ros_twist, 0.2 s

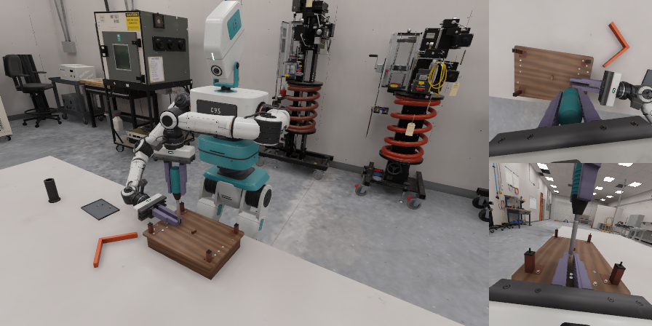R 454 32 78, 2 99 -11, 100 -2 1, 13. L 452 41 214, 0 0 -100, 26 -97 0, 37. Base. Camera 1070 628 687, -81 -42 -40, -48 88 4

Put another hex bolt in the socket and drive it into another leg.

right_twist: {linear: {x: 0.000, y: 0.000, z: 0.000}, angular: {x: 0.00, y: 0.00, z: 0.00}}
right_gripper: {position: 0.013}
left_twist: {linear: {x: 0.000, y: 0.000, z: 0.000}, angular: {x: 0.00, y: 0.00, z: 0.00}}
left_gripper: {position: 0.000}
cmd_vel: {linear: {x: 0.000, y: 0.000}, angular: {z: 0.00}}
